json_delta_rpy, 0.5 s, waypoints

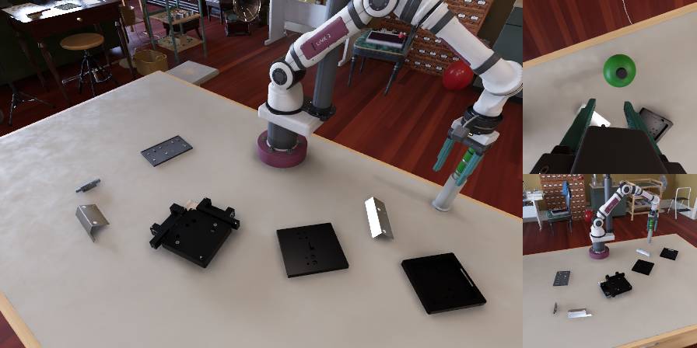R -18 475 156, -1 1 -100, 39 92 1, 50. Camera 693 424 652, -59 -43 -68, -60 80 1

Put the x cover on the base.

{"arm": {"position": {"x": 81.3, "y": -72.4, "z": -47.9}, "rotation": {"roll": -0.3, "pitch": -0.6, "yaw": -17.0}}}
